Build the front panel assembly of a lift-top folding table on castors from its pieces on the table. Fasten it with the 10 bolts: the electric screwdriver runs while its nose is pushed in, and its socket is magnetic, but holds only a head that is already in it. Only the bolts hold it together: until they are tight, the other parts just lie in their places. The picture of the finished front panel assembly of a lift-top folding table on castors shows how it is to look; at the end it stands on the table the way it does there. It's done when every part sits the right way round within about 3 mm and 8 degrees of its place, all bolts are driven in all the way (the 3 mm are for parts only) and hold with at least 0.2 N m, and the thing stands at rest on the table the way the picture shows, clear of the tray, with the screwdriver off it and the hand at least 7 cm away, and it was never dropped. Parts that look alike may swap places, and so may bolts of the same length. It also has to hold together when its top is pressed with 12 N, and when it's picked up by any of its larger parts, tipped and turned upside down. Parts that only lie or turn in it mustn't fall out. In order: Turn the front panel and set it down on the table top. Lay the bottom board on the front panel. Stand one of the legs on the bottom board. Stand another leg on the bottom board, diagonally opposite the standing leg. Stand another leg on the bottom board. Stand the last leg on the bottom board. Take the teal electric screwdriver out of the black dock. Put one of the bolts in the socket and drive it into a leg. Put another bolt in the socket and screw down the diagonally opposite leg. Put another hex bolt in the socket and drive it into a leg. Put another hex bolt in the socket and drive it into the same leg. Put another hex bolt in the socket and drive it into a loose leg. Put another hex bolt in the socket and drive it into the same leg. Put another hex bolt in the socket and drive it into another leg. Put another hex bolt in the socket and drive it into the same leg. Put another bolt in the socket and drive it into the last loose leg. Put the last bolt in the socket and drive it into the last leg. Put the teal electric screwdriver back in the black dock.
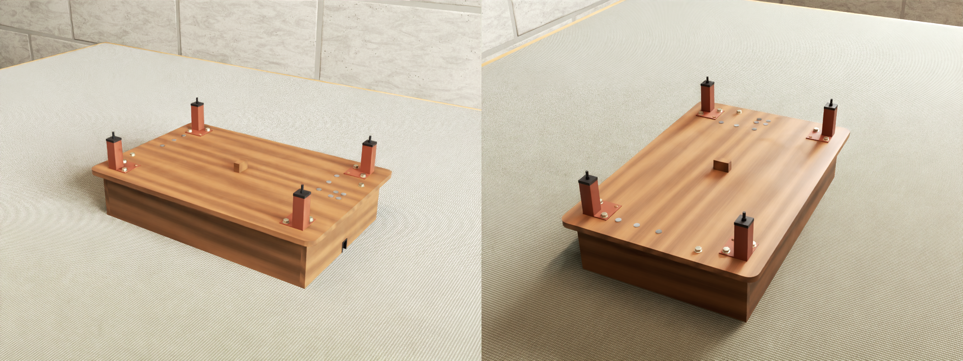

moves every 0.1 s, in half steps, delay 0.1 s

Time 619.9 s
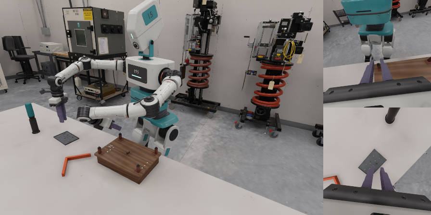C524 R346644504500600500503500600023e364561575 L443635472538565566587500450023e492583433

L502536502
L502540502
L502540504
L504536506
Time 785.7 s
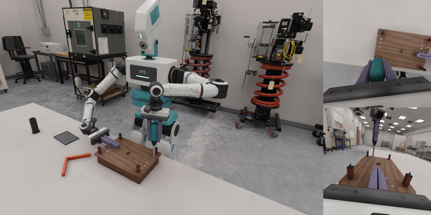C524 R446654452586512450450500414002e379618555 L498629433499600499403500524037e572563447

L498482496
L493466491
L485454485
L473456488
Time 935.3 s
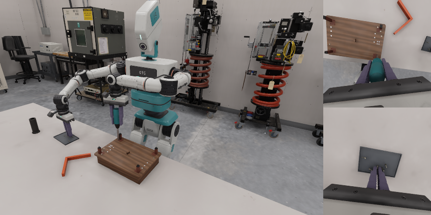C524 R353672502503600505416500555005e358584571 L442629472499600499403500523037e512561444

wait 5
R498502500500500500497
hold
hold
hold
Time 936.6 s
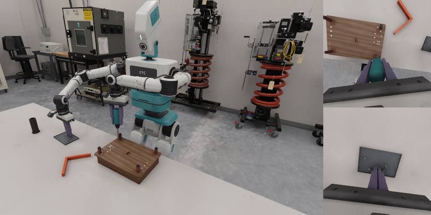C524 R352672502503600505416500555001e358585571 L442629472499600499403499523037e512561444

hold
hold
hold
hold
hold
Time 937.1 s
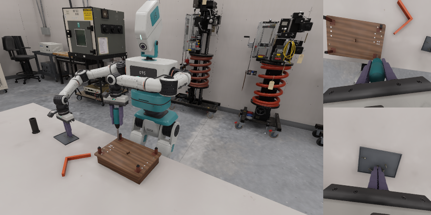C524 R352672502503600504416500555002e358584571 L442629472499600499403499523037e512561444

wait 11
R502498498500498500500
R504492498498496498500
R517482491493490493500
R537476481487478483500
R560476469478464474500
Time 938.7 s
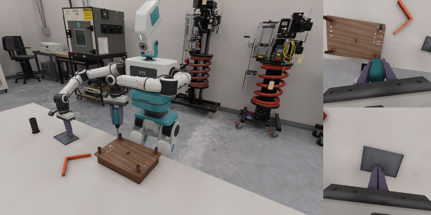C524 R355669501507600501413505549002e357584572 L442629472499600499403500523037e512561444

R579480459469452464500
R591482454463448463500
R593482454457450465500
R593480454453450466500
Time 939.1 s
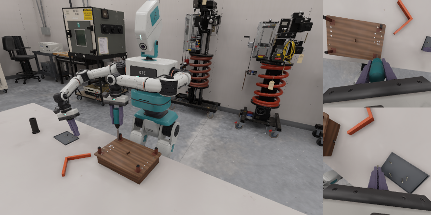C524 R375664491537591482408538505002e358586576 L442629472499600499403500523037e512561444

R589480455449452468500
R586480453444456473500
R587478455440460475500e510534499
R589476457438462477500
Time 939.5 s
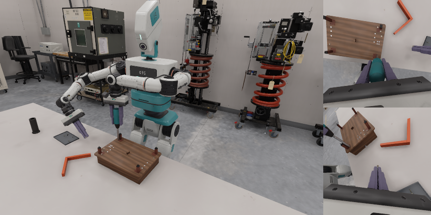C524 R394659481564569466424548457002e360593576 L442629472499600499403500523037e512561444

R587474457434466479500
R587474457430472482500
R583474457428478482500
R581476459432482483500
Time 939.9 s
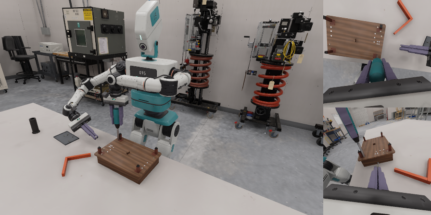C524 R413654471580538454443526422002e366606574 L442629472499600499403500523037e512561444

R581480459441488487500
R581486459455492492500
R581494457474496496500
R577500456
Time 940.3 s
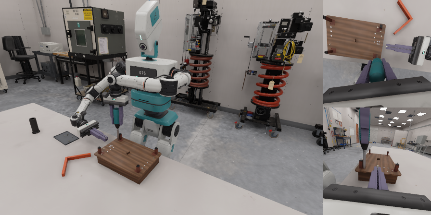C524 R431651462586515451450501413002e375619567 L442629472499600499403500523037e512561444

R573506458498500500500
R561508463
R548510470
R530512479
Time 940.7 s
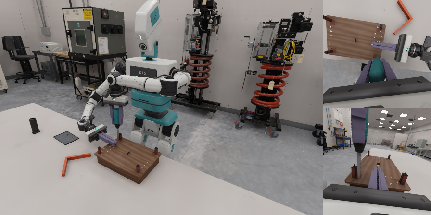C524 R443652455586514451450500413002e380622561 L442629472499600499403500523037e512561444

R517514491
R508516497
R500518500
R498518500
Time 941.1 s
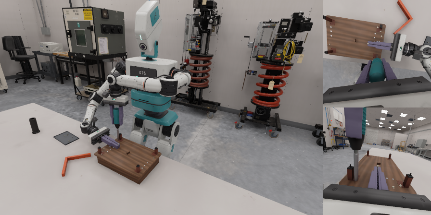C524 R447654453586514450450500413002e383624558 L442629472499600499403500523037e512561444

R498522500
hold
hold
hold
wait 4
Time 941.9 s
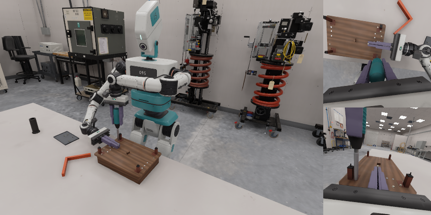C524 R447654453586512451450500413002e384625558 L442629472499600498403500523037e512561444

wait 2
L500504500
L500500500
L500492498
L498482496
L497468488
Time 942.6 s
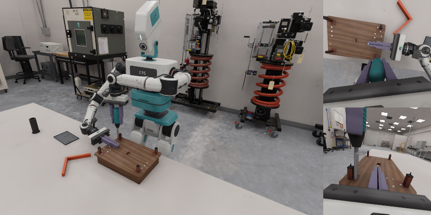C524 R447654453586512451450500413002e384625558 L442628472499600499403499524037e512560444

L496456478
L499458466
L504464454
L514474445
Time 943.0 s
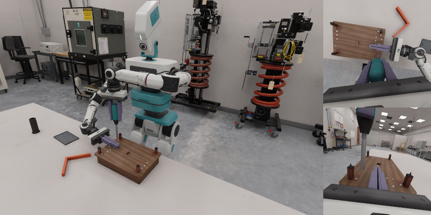C524 R447654453586512451450500413002e384625558 L442618465499600499403499524037e515556444

L523484442
L524496452
L517508466
L509512483
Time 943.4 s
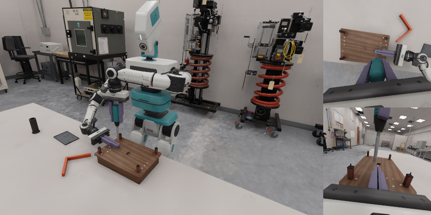C524 R447654453586512451450500413002e384625558 L446617456499600499403499523037e520556443

L502508494
L500504498
hold
hold
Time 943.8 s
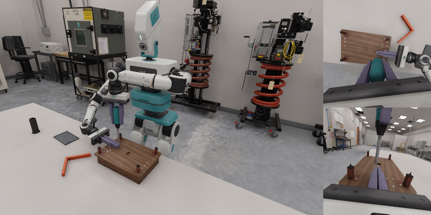C524 R447654453586512451450500413002e384625558 L447619455499600499403499524037e521557442

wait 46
L500500498
L500502494
L499506490
L499508488
L499510488
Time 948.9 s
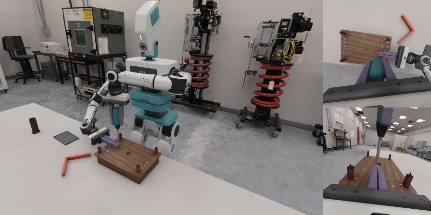C524 R447654453586512451450500413002e384625558 L447620454499600499403499524037e522558442

L499508490
L500508494
L500510498
L500514498
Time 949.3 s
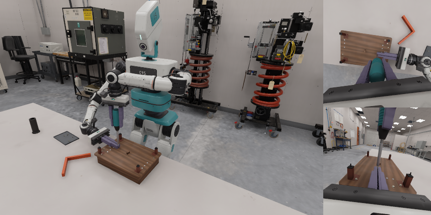C524 R447654453586512451450500413002e384625557 L447621453499600499403499524037e522559442

L500514498
L500514498
hold
hold
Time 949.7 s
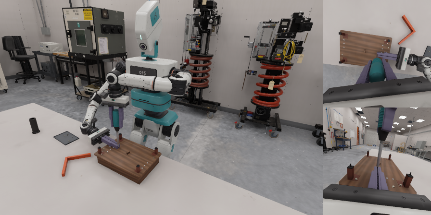C524 R447654452586512450450500413001e384625557 L447622453499600499403499523037e522559442

L500508498
L500504498
L502502498
hold
L502504498
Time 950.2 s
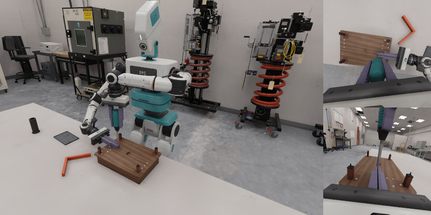C524 R447654452586512450450500413001e384625558 L447621453499600499403499523037e522559442

hold
hold
hold
hold
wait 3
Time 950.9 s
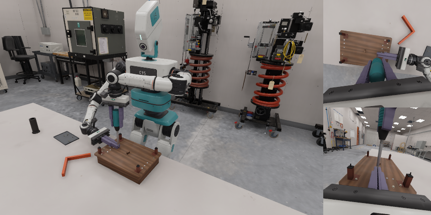C524 R447654452586512451450500413001e384625558 L447621453498600499403499523037e522559442

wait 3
L500504498
L500500498
L500496500
L500490504
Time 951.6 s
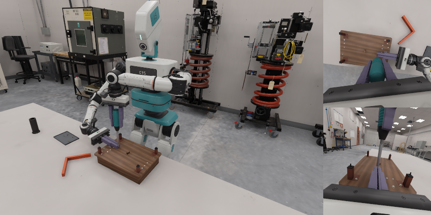C524 R447654452586512451450500413002e384625558 L447621452499600499403499523037e522559442

L501488508
L503490510
L502494506
hold
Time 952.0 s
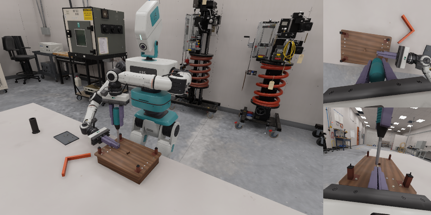C524 R447654452586512451450500413002e384625558 L447619454499600499403499524037e522558442

hold
hold
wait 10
L498500498500500498500
L494500498498500494500
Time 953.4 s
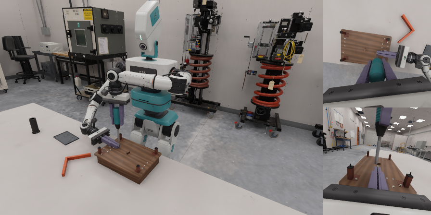C524 R447654452586512451450500413002e384625558 L447619455500600499403500524037e521558442

L490502497495500492500
L484506497493500491500
L484508495493500489500
L490508497495500492500
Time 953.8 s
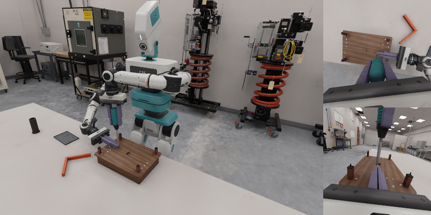C524 R447654452586512451450500413002e384625558 L445620454506600495403507523037e516557444

L496508498498500496500
L500508500
L502510500
L502514498
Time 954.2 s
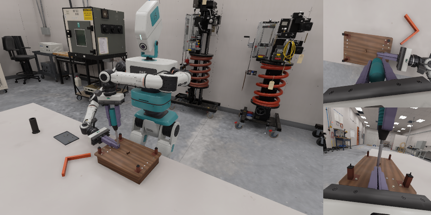C524 R447654452586512451450500413002e384625557 L444622454509599493403510523037e512557445

L502514498
L502512498
hold
L502504498
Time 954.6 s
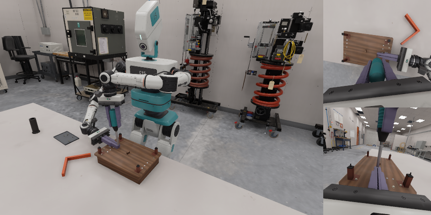C524 R447654452586512450450500413001e384625558 L444623454509599493403510523037e512557445

L500502500
R498522500502500506504 L500502500
L500502500
L500502500
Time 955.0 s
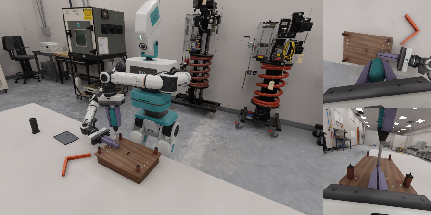C524 R447654452586512451450499413002e384625557 L444622454509599493403510523037e512557445

hold
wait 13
R498522500504502506514
R498522500504502506511
hold
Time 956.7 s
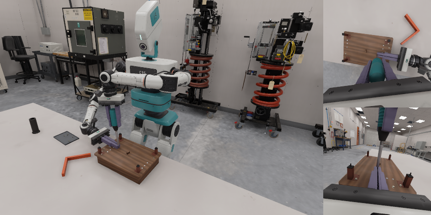C524 R447654452586512450450499413002e384625558 L444622454509599493403510523037e512557445

hold
hold
hold
hold
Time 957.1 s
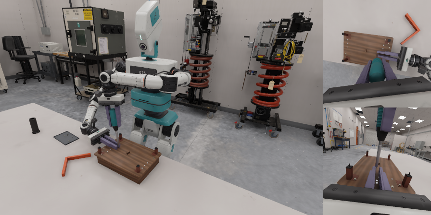C524 R447654452586512450449499414012e384625558 L444622454509599493403511523037e512557445

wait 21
L498500498
R500518506 L498498498
R500514506 L500492498
R500508506 L500484500
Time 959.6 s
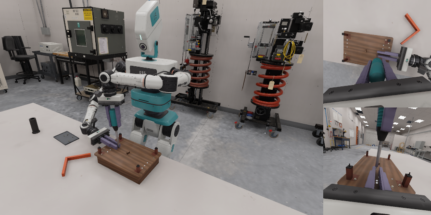C524 R447654452585512449449499414012e384625558 L444622454509599494403510523037e512557445

R495500506 L500478502
R487496509 L500480504
R477490516 L505486508500500502500
R462488525e476480522 L509492517
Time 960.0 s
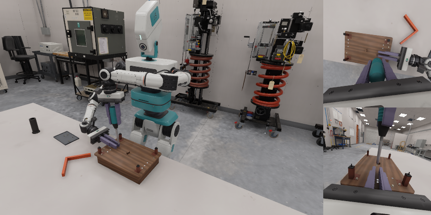C524 R445654454585514450450500414013e382624559 L444618455509599494403510523037e512555445

R444490533 L514496523502500504500
R429490540502498500500 L512500527504500504500
R423494542508500497500 L514502527504500504500
R425498538518504495500 L516502527502500504500
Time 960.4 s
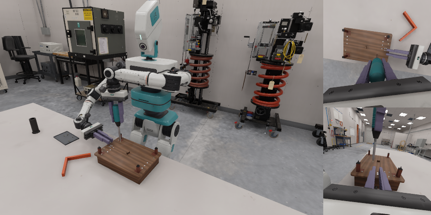C524 R432651461585515450450501414013e376619565 L447618460506600496403507524037e515555444

R430502532533508491500 L516502527502500504500
R438504525549512486500 L516502527504500504500
R445508521561514483500 L514502527504500504500
R449512516567518482500 L514504525502498504500
